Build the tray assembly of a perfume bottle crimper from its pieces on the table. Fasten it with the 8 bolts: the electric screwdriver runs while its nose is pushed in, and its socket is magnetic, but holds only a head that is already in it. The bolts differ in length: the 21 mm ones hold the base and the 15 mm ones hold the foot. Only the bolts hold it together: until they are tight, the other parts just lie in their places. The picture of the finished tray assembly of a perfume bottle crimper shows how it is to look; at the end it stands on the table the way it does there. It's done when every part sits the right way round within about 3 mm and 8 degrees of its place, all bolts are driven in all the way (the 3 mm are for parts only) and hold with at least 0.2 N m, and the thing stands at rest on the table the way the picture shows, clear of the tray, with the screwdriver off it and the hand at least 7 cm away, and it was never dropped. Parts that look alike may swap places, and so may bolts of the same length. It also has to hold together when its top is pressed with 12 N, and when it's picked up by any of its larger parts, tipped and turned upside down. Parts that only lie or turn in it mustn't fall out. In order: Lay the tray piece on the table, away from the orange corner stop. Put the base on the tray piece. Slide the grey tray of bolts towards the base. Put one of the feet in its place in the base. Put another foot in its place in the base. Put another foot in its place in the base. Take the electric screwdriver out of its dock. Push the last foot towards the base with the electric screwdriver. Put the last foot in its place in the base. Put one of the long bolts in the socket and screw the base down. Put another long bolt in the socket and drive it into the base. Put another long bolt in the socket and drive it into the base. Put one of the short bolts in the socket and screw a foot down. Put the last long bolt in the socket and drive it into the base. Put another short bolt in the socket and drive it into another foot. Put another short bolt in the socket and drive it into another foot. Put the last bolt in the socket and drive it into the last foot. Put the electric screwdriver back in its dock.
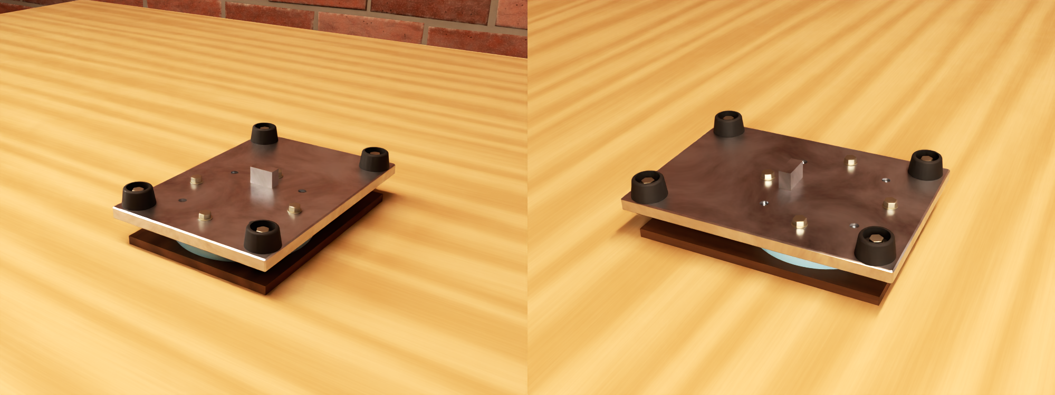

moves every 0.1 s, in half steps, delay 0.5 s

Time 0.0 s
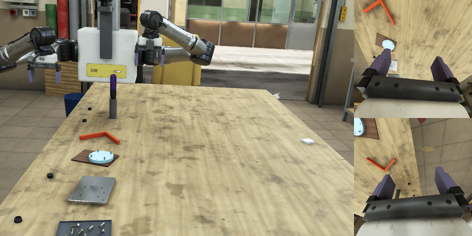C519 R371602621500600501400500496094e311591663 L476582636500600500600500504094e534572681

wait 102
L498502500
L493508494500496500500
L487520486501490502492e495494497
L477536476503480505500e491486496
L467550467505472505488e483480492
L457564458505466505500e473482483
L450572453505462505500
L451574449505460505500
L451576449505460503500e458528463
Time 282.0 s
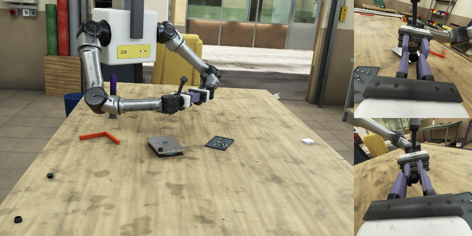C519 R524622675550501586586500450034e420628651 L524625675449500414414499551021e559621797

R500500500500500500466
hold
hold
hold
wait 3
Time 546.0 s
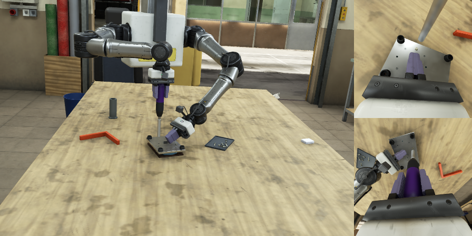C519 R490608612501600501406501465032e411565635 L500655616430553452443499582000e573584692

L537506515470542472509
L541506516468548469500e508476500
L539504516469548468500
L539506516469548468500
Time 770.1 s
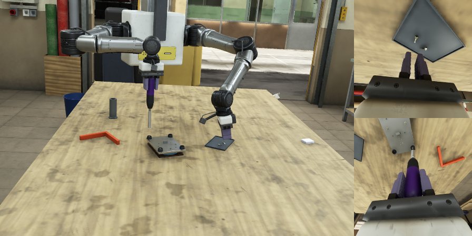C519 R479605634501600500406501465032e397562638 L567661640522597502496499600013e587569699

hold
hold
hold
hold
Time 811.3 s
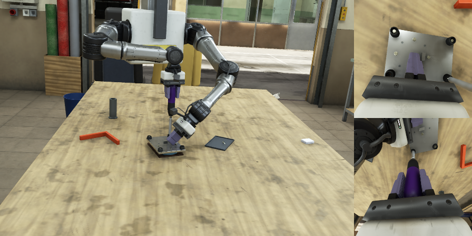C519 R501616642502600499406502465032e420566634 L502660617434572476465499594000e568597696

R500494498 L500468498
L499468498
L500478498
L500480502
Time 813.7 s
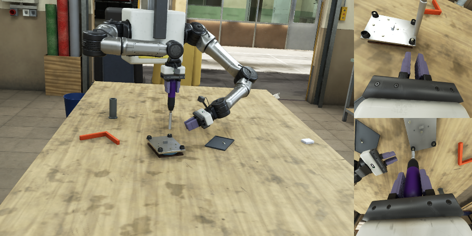C519 R501610643501600500406501465032e420563634 L520653650415542469465499594013e599609733

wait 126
R500502500
R500506498
R500510498498500500500
R500510498
R500510500498500500500
R500510500
R498508500498500500500
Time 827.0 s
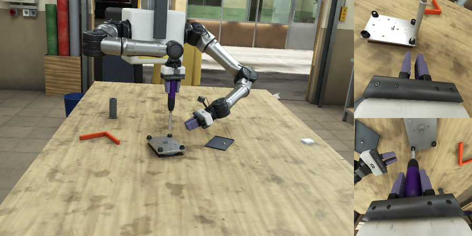C519 R501611643501600500406501465032e420563634 L520653650415542469465499594013e599609733

R498508500
R500508500
R500508500
R500506500 L500500500
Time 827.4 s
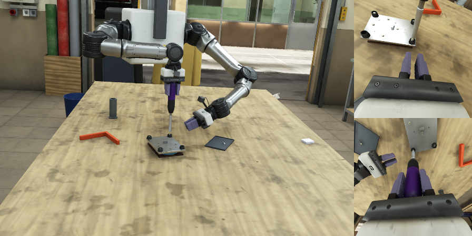C519 R501613643502600499406501465032e420564634 L520653650415542469465499594013e599609733

R500506500
R500498500
hold
hold
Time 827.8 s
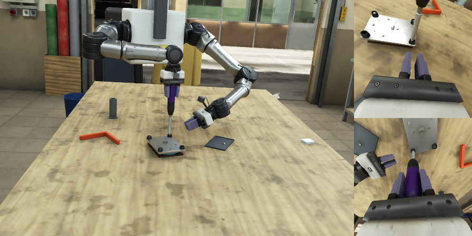C519 R501615643502600498406501465032e420565634 L520653650415542469465499594013e599609733

hold
hold
hold
hold
hold
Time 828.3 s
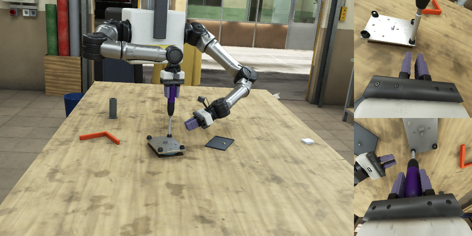C519 R501616643502600498406501465032e420566634 L520653650415542469465499594013e599609733

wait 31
R500500500 L500500492
R500502500 L500500484
R500504500 L500498465
R500506500 L501498445
R500508500 L500496432
R500508498 L497498427500500498497
R500508498 L486502431502500492507
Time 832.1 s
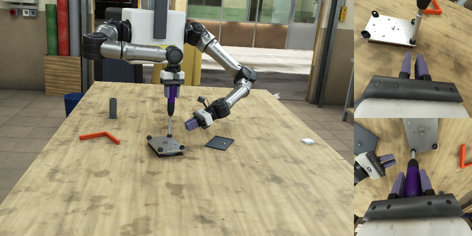C519 R501616643502600498406501465032e420566634 L520653649415542469465499594013e598610732

R500510500 L473502434506500485490
L461502443508498477500
L450502453509498473496
R500508500 L443504463512500470500
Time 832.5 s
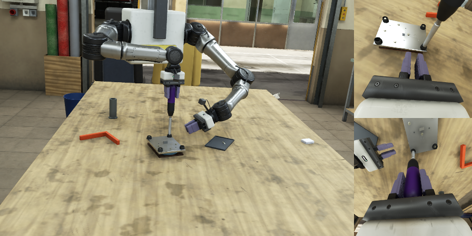C519 R501616642502600498406501465032e420566634 L520652636415543469466499594013e591610723

R500510502 L440504469512500468500
L451512473509498473500
L469524484506498483500
R501510502 L487530495504500491497
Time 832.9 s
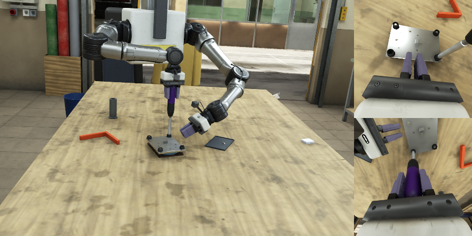C519 R501616642501600498406500465032e420566634 L512653623422556472465499594009e581604708

R501510502500500498500 L496526501
L500518502
R500512502 L502512500
L502506500
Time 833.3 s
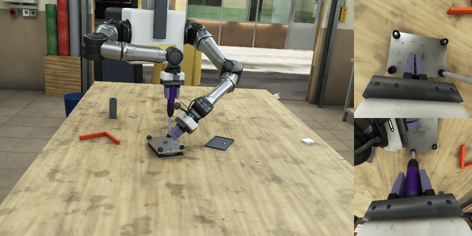C519 R501617642501600498406501465032e420566634 L502656617434571476465499594002e571596697

R500512502 L500504502
hold
hold
hold
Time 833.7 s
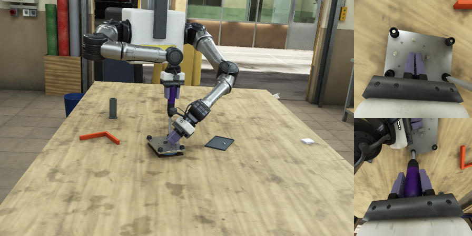C519 R501617642502600498406501465032e420566634 L502660617435572476465499594000e568598697

hold
R499514506
hold
hold
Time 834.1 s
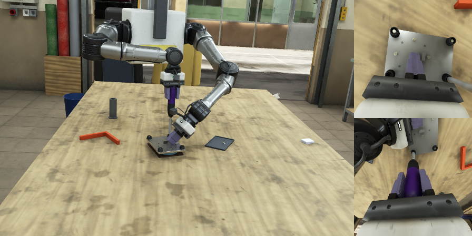C519 R502617642503600497406501465033e420566634 L502660617435572476465499594000e568598697

R497514505
hold
R496516507
hold
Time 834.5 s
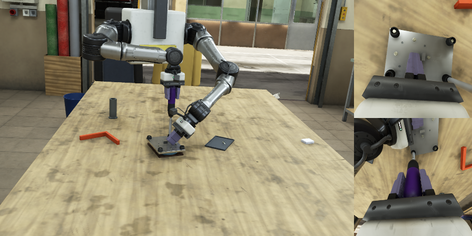C519 R502617642503600497406501465033e420566634 L502660617435572476465499594000e568598697

hold
hold
hold
hold
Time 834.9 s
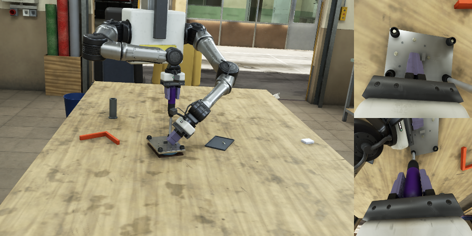C519 R502617642503600497406502465033e420567634 L502660617435572476465499594000e568598697

hold
hold
hold
hold
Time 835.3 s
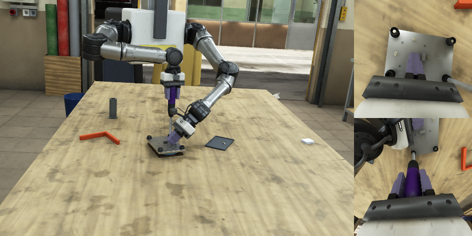C519 R502617642503600496406502465033e420567634 L502660617435572476465499594000e568598697

hold
hold
hold
hold
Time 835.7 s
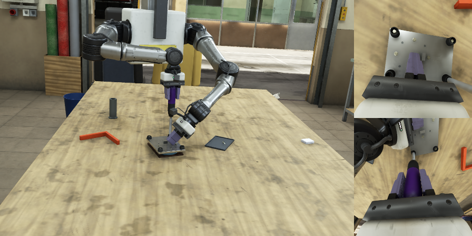C519 R502617642503600496406502465033e420567634 L502660617435572476465499594000e568598697

hold
hold
hold
hold
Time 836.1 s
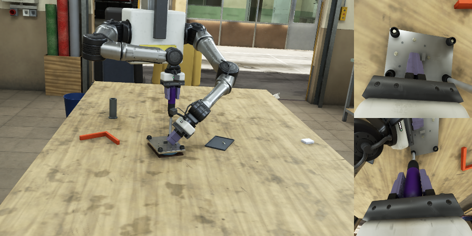C519 R502617642503600496406502465033e420567634 L502660617435572476465499594000e568598697

hold
hold
hold
hold
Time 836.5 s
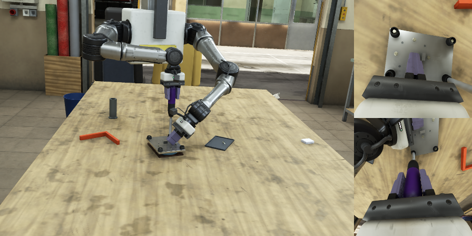C519 R502617642503600496406502465033e420567634 L502660617435572476465499594000e568598697

hold
hold
hold
hold
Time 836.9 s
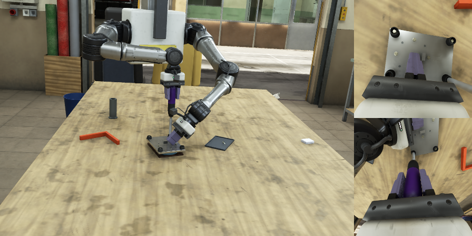C519 R502617642503600496406502465033e420567634 L502660617435572476465499594000e568598697

hold
hold
hold
hold
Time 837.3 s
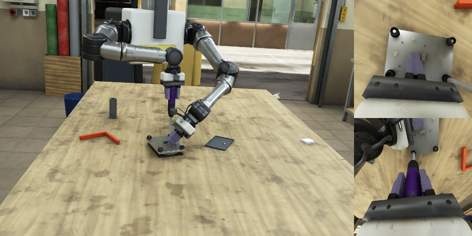C519 R502617642503600496406502465033e420567634 L502660617435572476465499594000e568598697

hold
hold
hold
hold
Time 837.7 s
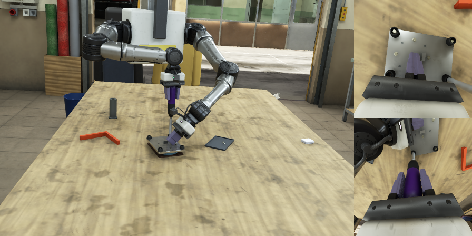C519 R502617642503600496406502465033e420567634 L502660617435572476465499594000e568598697

hold
hold
hold
hold
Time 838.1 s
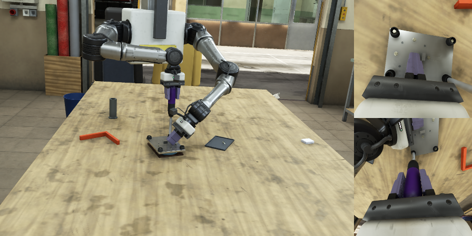C519 R502617642503600496406502465033e420567634 L502660617435572476465499594000e568598697

hold
hold
hold
hold
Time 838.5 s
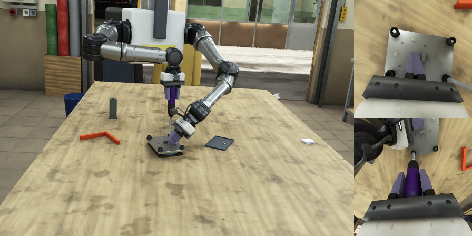C519 R502617642503600496406502465033e420567634 L502660617435572476465499594000e568598697

hold
hold
hold
hold
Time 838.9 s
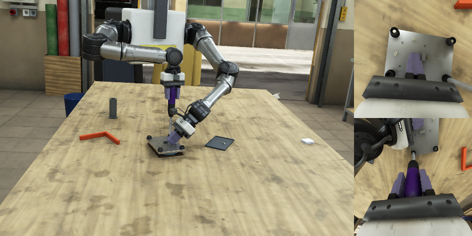C519 R502617642503600496406502465033e420567634 L502660617435572476465499594000e568598697

hold
hold
hold
R496512507
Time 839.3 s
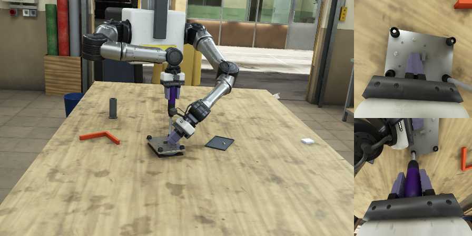C519 R502617642503600496406502465033e420567634 L502660617435572476465499594000e568598697

R496508507
R497504505
R497500503
R497498503501500502500
